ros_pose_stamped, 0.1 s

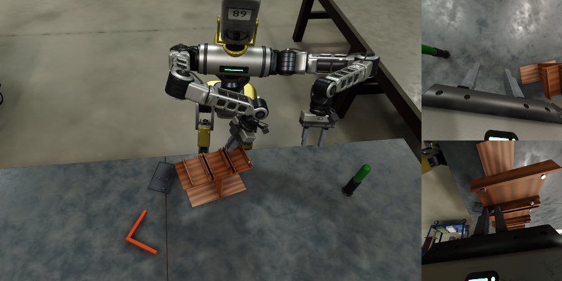R 379 -5 976, 17 -43 -89, 92 39 -1, 13. L 408 291 1063, 42 0 -91, 0 -100 0, 50. Base. Camera 1067 -77 1880, -62 0 -78, -4 100 3
right_pose: {position: {x: 0.3790, y: -0.0046, z: 0.9759}, orientation: {x: 0.538, y: 0.809, z: -0.135, w: 0.194}}
right_gripper: {position: 0.0129}
left_pose: {position: {x: 0.4077, y: 0.2907, z: 1.0629}, orientation: {x: -0.976, y: 0.000, z: -0.216, w: 0.000}}
left_gripper: {position: 0.0499}
base: {forward: 0.0000, left: 0.0000, turn_left: 0.000}

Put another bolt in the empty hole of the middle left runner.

right_pose: {position: {x: 0.3795, y: -0.0060, z: 0.9914}, orientation: {x: 0.538, y: 0.809, z: -0.133, w: 0.194}}
left_pose: {position: {x: 0.4074, y: 0.2905, z: 1.0629}, orientation: {x: -0.976, y: 0.000, z: -0.216, w: 0.000}}
base: {forward: -0.0001, left: -0.0001, turn_left: 0.000}
